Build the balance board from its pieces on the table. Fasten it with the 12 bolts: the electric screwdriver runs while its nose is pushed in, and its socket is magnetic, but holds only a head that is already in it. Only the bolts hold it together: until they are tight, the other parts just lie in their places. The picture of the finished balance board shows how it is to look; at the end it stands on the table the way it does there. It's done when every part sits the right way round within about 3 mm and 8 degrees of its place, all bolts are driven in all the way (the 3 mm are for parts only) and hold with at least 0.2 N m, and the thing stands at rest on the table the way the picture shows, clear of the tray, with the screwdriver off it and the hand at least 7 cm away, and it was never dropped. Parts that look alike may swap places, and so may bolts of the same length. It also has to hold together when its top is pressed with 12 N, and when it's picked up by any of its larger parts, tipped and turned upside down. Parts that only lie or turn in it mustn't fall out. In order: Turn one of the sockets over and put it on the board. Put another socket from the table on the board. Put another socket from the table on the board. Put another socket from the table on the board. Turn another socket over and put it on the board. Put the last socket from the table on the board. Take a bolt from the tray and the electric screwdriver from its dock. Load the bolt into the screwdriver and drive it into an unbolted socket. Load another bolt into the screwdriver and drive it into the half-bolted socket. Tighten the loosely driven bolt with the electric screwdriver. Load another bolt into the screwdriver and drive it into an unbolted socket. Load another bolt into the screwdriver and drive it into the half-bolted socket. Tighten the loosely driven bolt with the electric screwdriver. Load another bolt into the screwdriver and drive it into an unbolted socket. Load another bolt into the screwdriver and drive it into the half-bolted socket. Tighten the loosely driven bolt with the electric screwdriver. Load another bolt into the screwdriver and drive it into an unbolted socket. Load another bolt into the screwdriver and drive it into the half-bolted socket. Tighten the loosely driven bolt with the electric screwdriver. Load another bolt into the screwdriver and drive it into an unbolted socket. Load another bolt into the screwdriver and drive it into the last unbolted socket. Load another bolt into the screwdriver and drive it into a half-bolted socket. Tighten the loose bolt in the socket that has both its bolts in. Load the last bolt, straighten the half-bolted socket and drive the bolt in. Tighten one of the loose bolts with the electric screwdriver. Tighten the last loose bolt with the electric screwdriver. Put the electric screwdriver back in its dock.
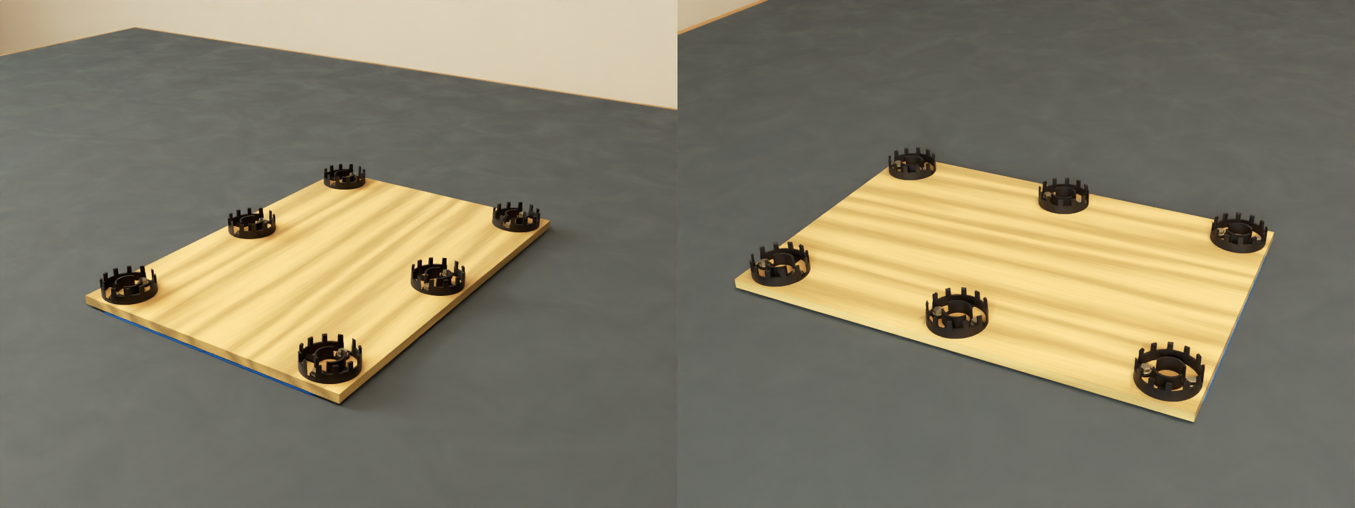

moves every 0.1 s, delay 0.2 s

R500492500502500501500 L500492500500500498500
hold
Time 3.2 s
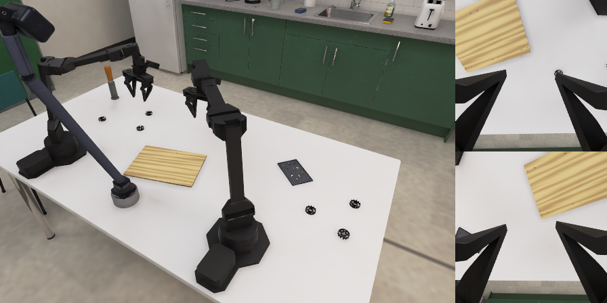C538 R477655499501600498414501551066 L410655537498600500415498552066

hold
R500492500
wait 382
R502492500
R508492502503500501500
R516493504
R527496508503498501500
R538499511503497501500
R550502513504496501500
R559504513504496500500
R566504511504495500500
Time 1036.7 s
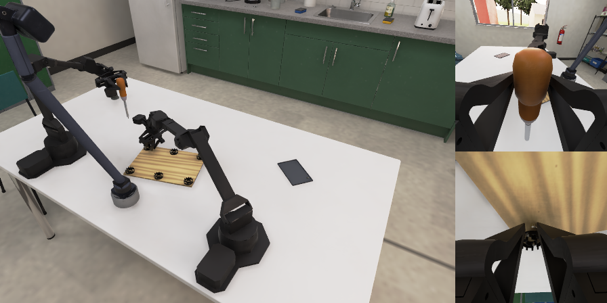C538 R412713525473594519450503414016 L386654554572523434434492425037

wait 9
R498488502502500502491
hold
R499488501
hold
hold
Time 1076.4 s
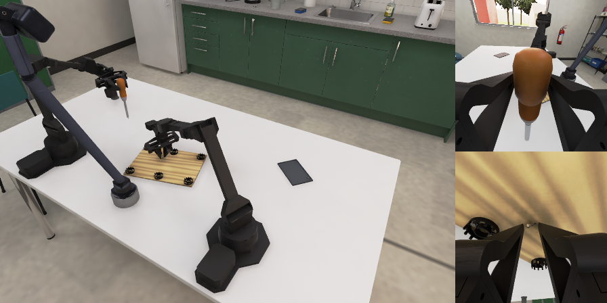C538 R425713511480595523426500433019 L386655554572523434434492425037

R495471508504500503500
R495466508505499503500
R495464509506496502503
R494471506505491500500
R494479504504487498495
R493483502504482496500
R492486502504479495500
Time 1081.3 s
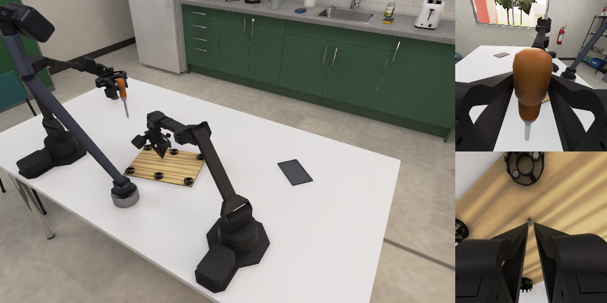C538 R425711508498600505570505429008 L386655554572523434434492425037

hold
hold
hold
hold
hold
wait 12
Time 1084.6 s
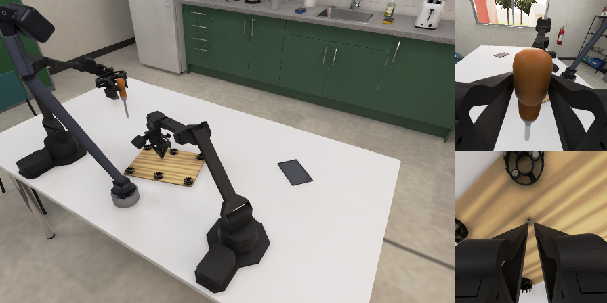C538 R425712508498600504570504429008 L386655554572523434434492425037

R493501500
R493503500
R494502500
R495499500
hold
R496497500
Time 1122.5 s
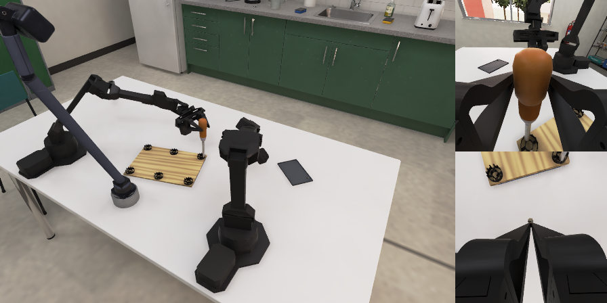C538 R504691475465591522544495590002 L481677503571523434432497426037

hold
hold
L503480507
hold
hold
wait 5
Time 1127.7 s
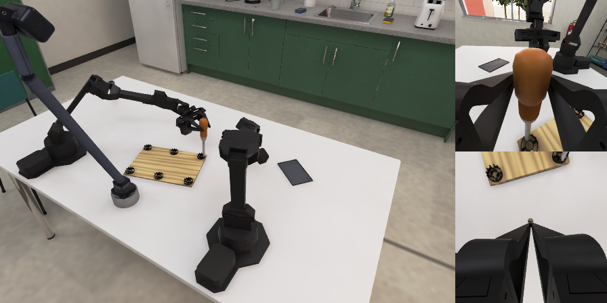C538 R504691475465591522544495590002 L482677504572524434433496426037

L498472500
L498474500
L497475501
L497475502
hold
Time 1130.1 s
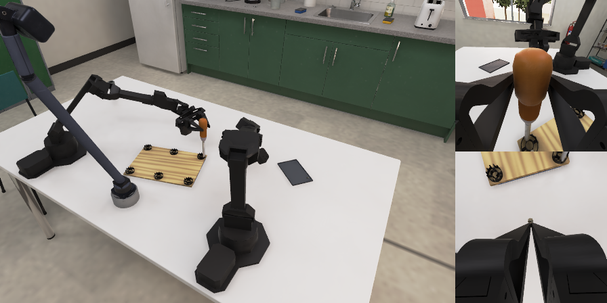C538 R504691475465591522544495590002 L482677504572522434433496426037

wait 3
L500475501
L502472499
L503469499
L503468501
L502468503
hold
L501472503
L500475502
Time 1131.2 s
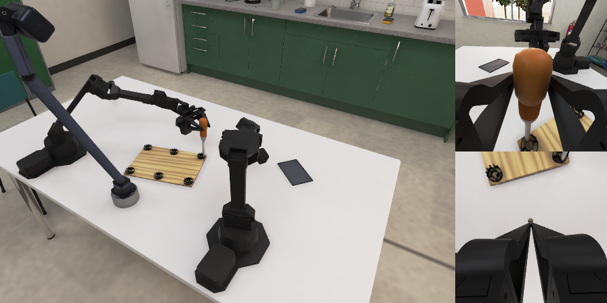C538 R504691475465591522544495590002 L482677504572523434433496426037

L499478501
L499479501
L499480501
L499479501
hold
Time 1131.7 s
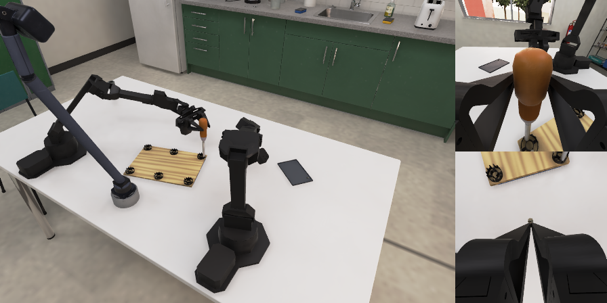C538 R504691475465591522544495590002 L482677504572523434433497426037

L499479502
hold
hold
hold
hold
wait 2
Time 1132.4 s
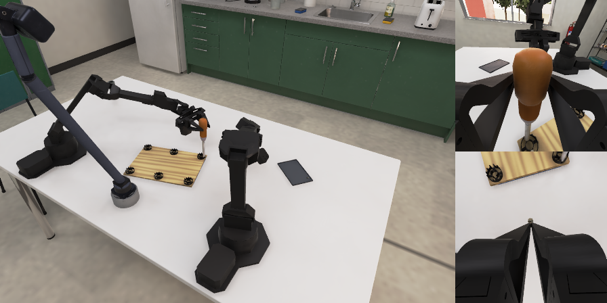C538 R504691475465591522544495590002 L482677504572522434433496426037

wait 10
L500479501
hold
hold
hold
hold
hold
L501477500
L504472498
L505469499
L504467501
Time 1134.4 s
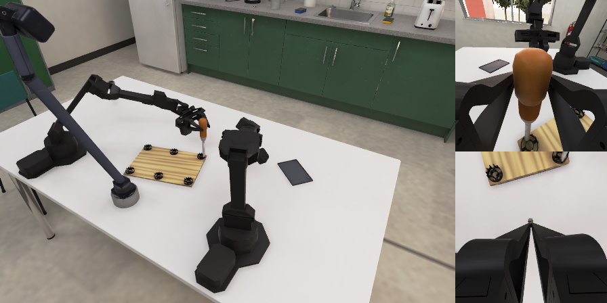C538 R504691475465591522544495590002 L481677504572522434433496426037

L503468503
L502470503
L501472502
L500475502
L499477501
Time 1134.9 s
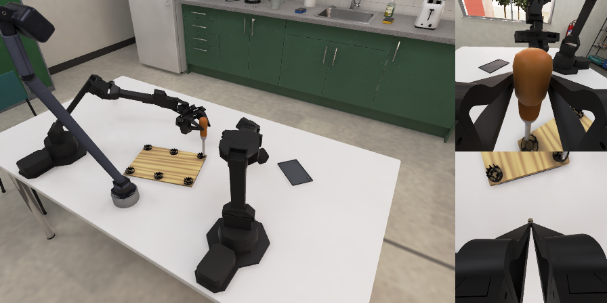C538 R504691475465591522544495590002 L482676504571523434433496426037

L498480501
L498481501
L498480501
L499479501
L499478501
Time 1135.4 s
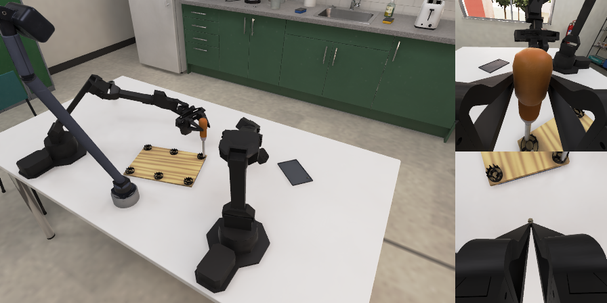C538 R504691475465591522544495590002 L482677504572523434433497426037

L499479501
hold
hold
hold
L499480500
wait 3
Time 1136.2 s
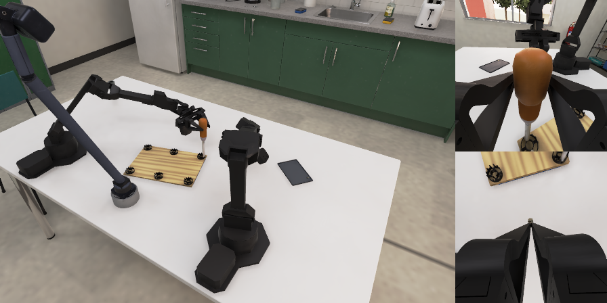C538 R504691475465591522544495590002 L481677504572522434433496426037

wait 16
L500477499
L502473497
L504469497
L503467499
L502466501
L501467502
L501469502
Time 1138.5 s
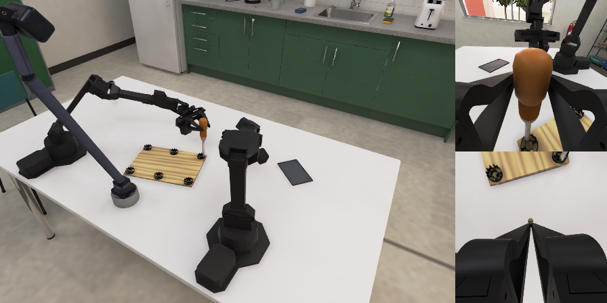C538 R504691475465591522544495590002 L482677504572523434433496426037

L500472502
L500474502
L499477501
L499479501
L499480502
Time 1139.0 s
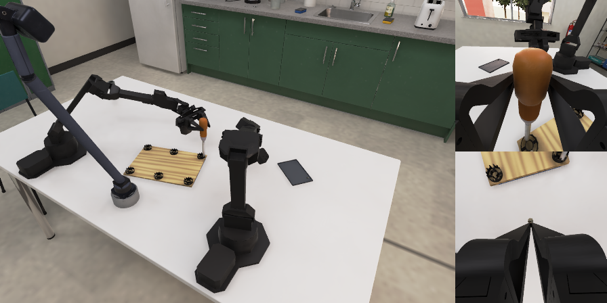C538 R504691475465591522544495590002 L482677504572523434433497426037

L499480502
hold
L500479502
L500480501
hold
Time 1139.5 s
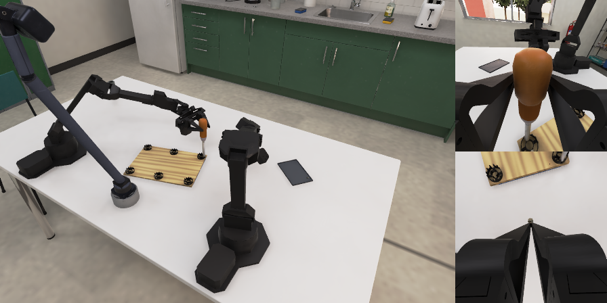C538 R504691475465591522544495590002 L482677504572523434433497426037

hold
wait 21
L501478500
L504474498
L504470499
L504467501
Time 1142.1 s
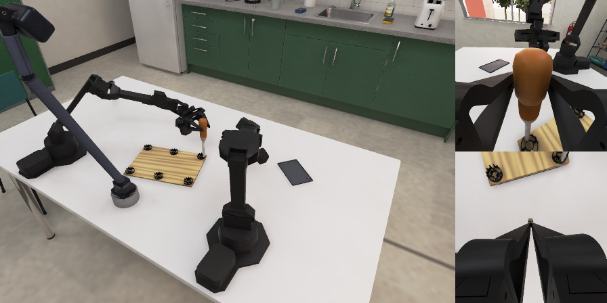C538 R504691475465591522544495590002 L481677504572522434433497426037

L503467502
hold
L502471502
L501474502
L500476501
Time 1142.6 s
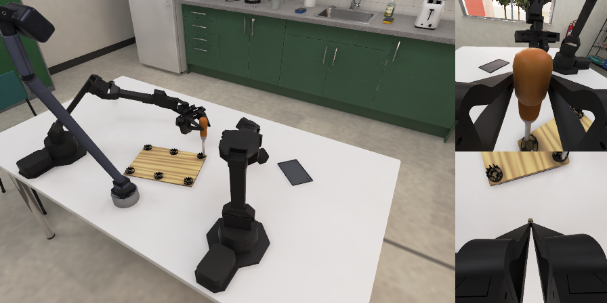C538 R504691475465591522544495590002 L482676504571523434433496426037

L499478501
L498480501
L498481501
L498479501
hold
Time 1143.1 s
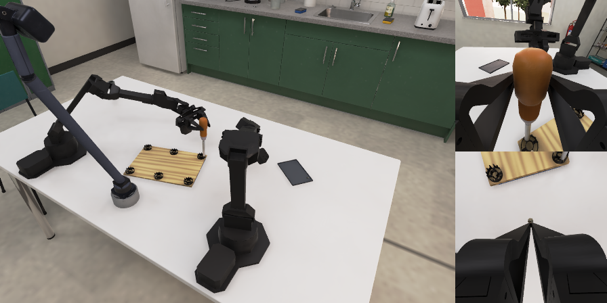C538 R504691475465591522544495590002 L482677504572523434433497426037

L498477501
L498478501
hold
hold
hold
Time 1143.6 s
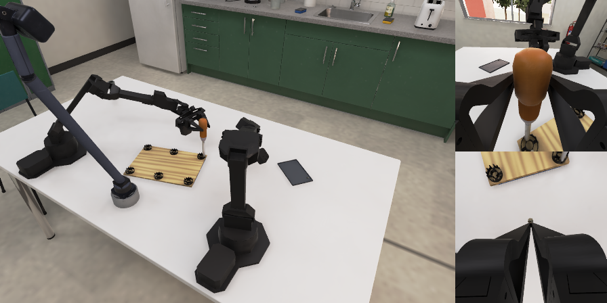C538 R504691475465591522544495590002 L481677504572522434433496426037

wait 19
L499477500
L502475498
L504472497
L504469499
L503468502
hold
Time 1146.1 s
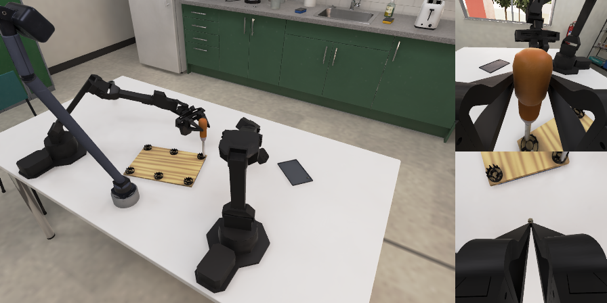C538 R504691475465591522544495590002 L481677504572523434433497426037

hold
L501474502
L500476502
L499478501
L498480501
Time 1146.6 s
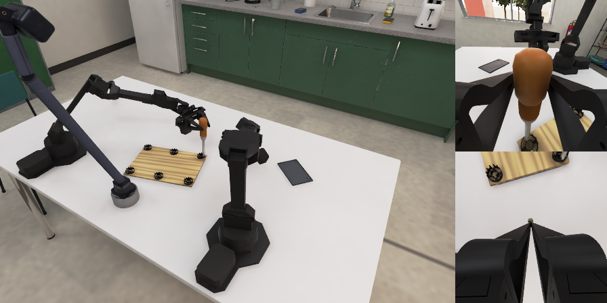C538 R504691475465591522544495590002 L482676504572523434433496426037

L498481501
L498480502
L499479502
L499479501
hold
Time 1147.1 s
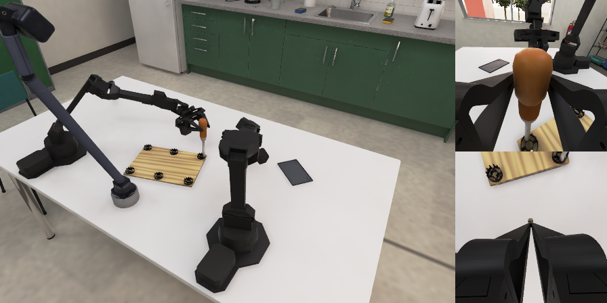C538 R504691475465591522544495590002 L481677504572522434433497426037

L499480501
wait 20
L499479500
L501477498
L504474496
L504472498
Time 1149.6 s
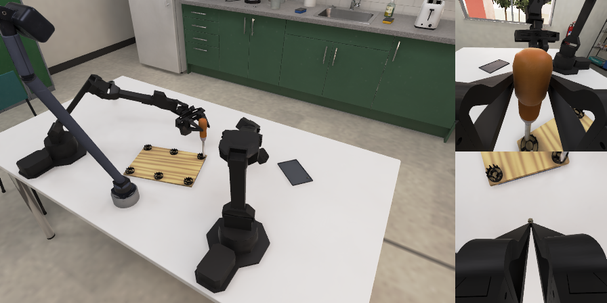C538 R504691475465591522544495590002 L481677504572522434433497426037

L503470501
hold
L502472503
L501474503
L501476504
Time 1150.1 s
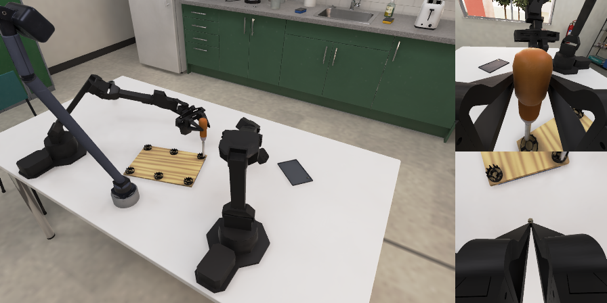C538 R504691475465591522544495590002 L482677504572523434433497426037

L500478503
L499480503
L499482503
L499482503
L499481503
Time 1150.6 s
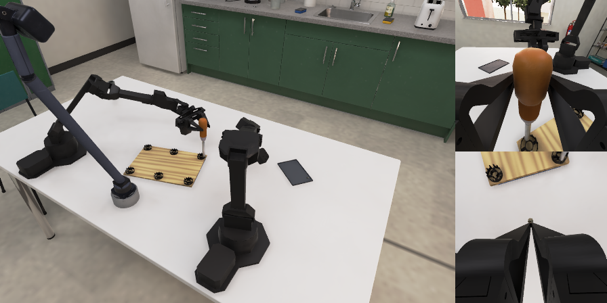C538 R504691475465591522544495590002 L481677503571523434433497426037

hold
hold
L499481502
hold
hold
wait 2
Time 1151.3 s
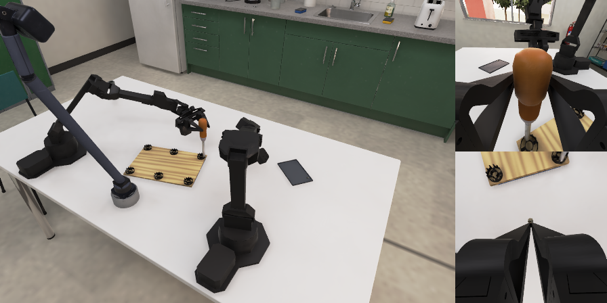C538 R504691475465591522544495590002 L481677504572522434433496426037

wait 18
L501479500
L504475498
L504473498
L504472501
L502472503
hold
hold
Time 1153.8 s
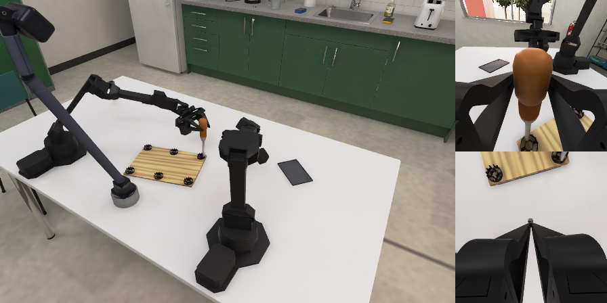C538 R504691475465591522544495590002 L482677504572523434433497426037

L501476504
L500478503
L499481503
L499482503
L499483503
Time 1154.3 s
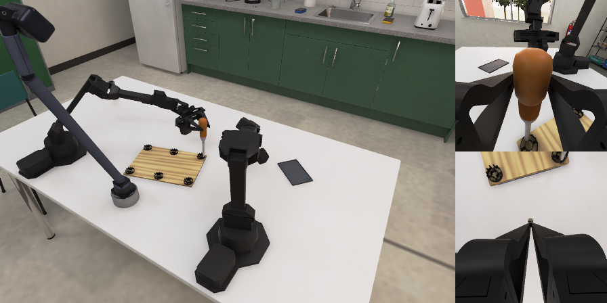C538 R504691475465591522544495590002 L481677504571523434433497426037

L499482503
L499482503
hold
L499483502
hold
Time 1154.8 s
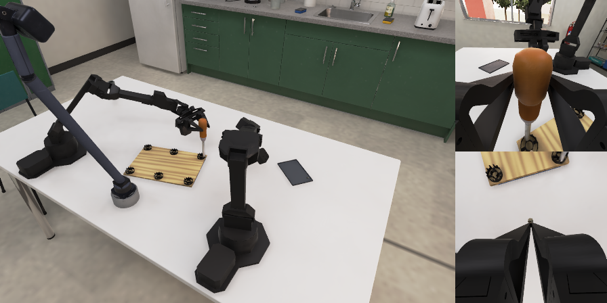C538 R504691475465591522544495590002 L481677504572522434433497426037

L499483502
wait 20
L502479500
L504475498
L505473500
L504471503
L503472504
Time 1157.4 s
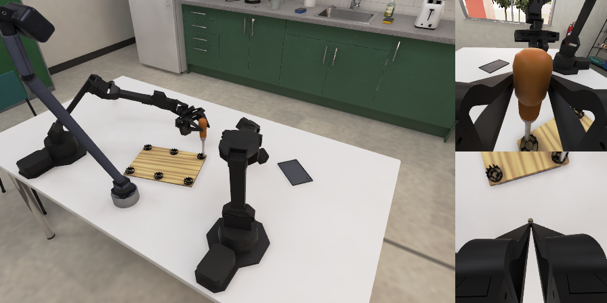C538 R504691475465591523544495590002 L481677504572523434433496426037

hold
L501477504
L500480504
L499482503
L498485503
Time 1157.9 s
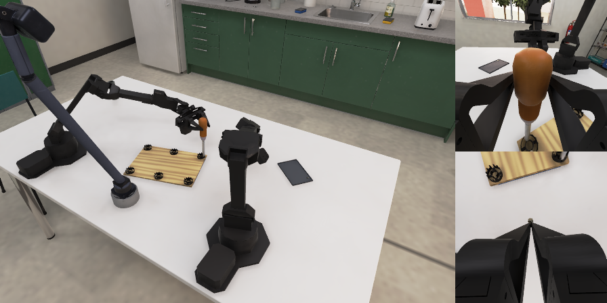C538 R504691475465591523544495590002 L482676504571523434433497426037

L498486503
L499484503
L499484503
hold
hold
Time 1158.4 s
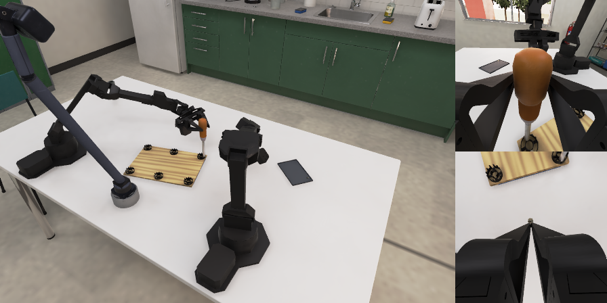C538 R504691475465591523544495590002 L481677504572522434433497426037

hold
L499485501
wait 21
L501483500
L503480498
L504477498
L504475501
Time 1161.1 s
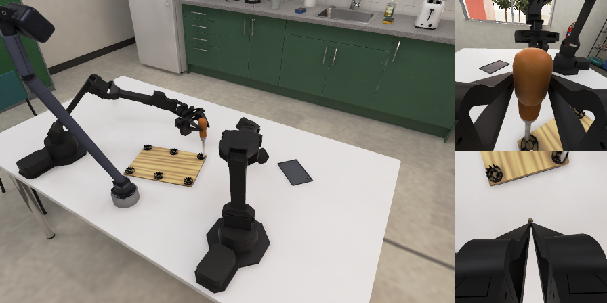C538 R504691475465591523544495590002 L481677504572521434433497426037

L503474503
hold
hold
L501478503
L500480503
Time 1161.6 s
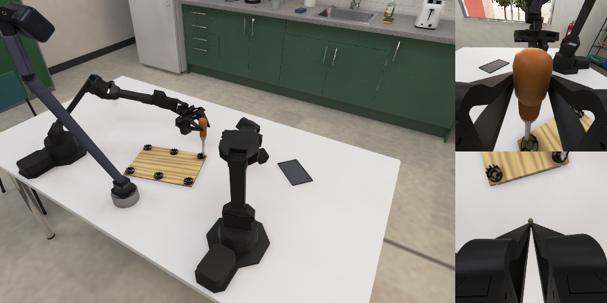C538 R504691475465591523544495590002 L481677504572523434433497426037

L499482502
L498484501
L499485501
hold
L499484501
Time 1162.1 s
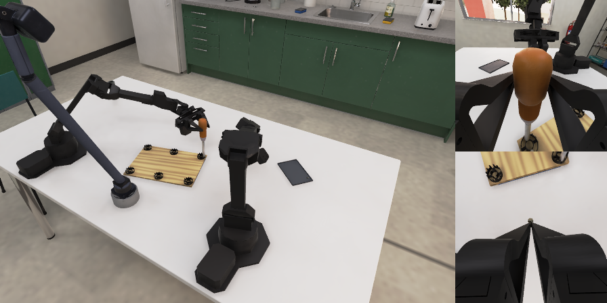C538 R504691475465591523544495590002 L481677504572522434433497426037

hold
hold
L499485500
hold
hold
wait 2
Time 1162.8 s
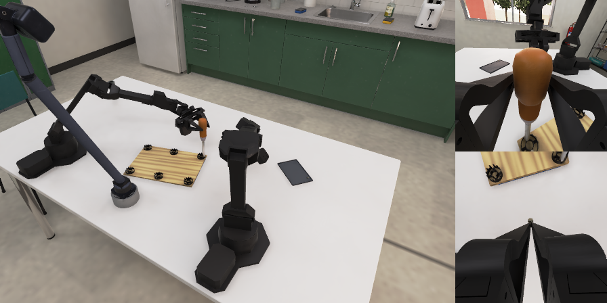C538 R504691475465591523544495590002 L481677504572521434433497426037

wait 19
L502481498
L504478496
L504476498
L503474502
hold
hold
L501479503
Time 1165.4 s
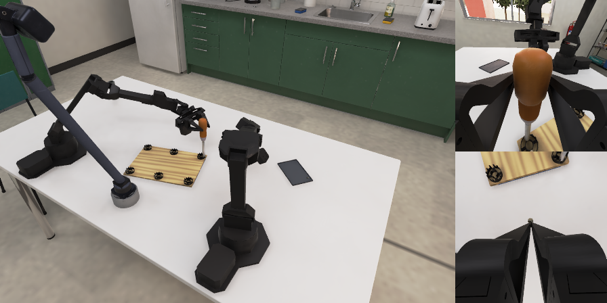C538 R504691475465591523544495590002 L481677504572523434433497426037

L499483501
L499484501
L498485501
L499484501
hold
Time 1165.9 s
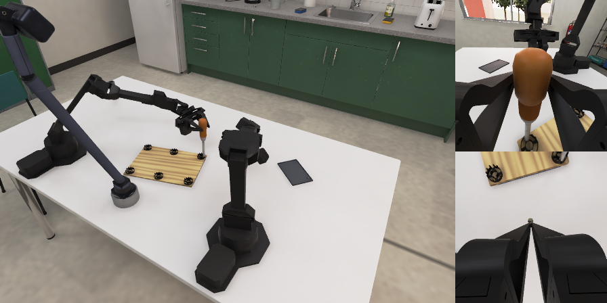C538 R504691475465591523544495589002 L481677504572522434433497426037

L499484500
hold
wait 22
L502481497
L504478496
L503476498
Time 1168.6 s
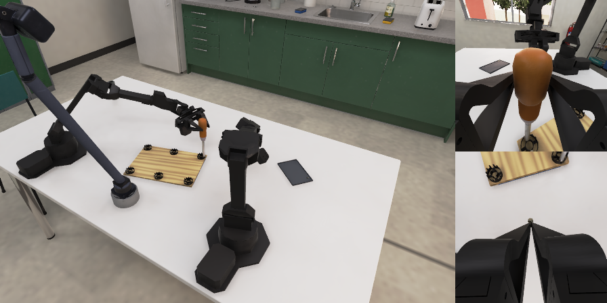C538 R504691475465591523544495589002 L481677504572521434433497426037

L502475501
L502475503
L501476504
L500479503
L499482503
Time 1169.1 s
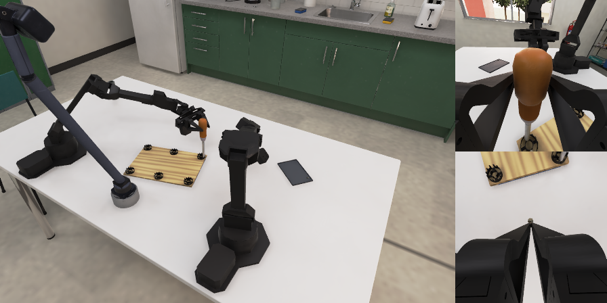C538 R504691475465591523544495589002 L481677504572523434433497426037

L499484503
L498485503
L499485503
hold
L499486502
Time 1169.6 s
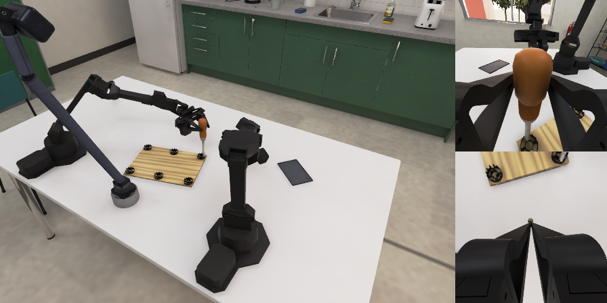C538 R504691475465591523544495589002 L481677504572521434433497426037

hold
hold
L499486501
hold
hold
hold
L499486501
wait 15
L500484500
L503480497
L504477498
L504476501
L502476504
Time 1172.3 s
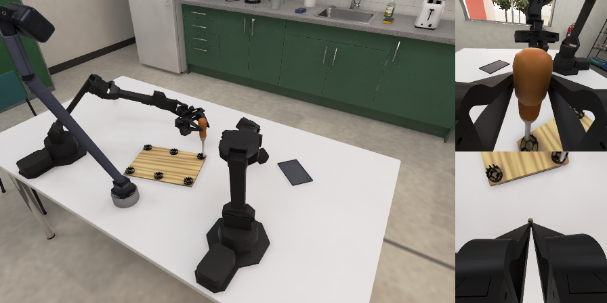C538 R504691475465591523544495589002 L481677504572521434433496426037

hold
L502478505
L503481505
L504482505
L503482505
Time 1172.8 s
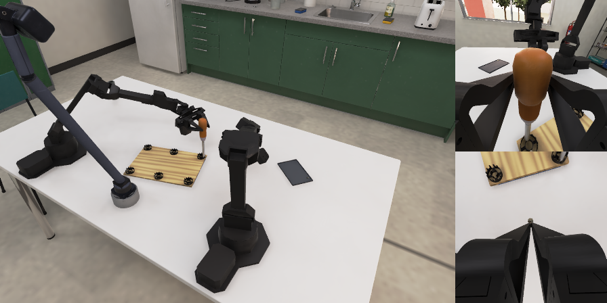C538 R504691475465591523544495589002 L481677504572523434433497426037

L502481504
L501481504
hold
L500481504
hold
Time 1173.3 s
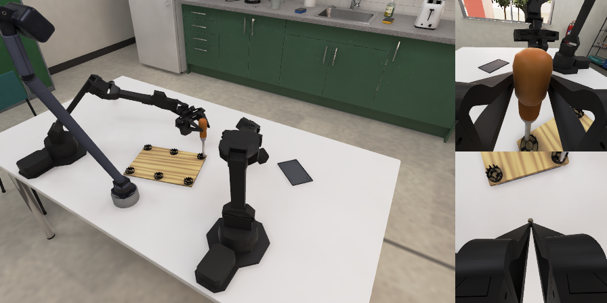C538 R504691475465591523544495589002 L481677504571523434433497426037

hold
hold
hold
hold
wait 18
L501479501
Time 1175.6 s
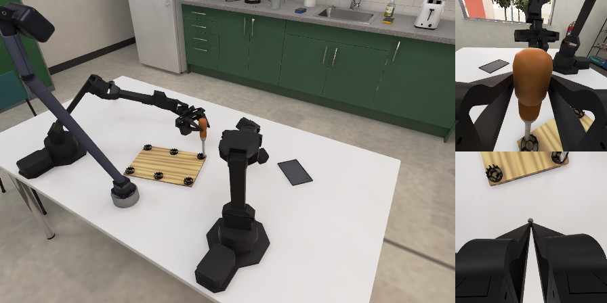C538 R504691475465591523544495589002 L481677504572522434433497426037

L503476499
L504474499
L503472502
L502472504
L502473504
L501475504
L499479504
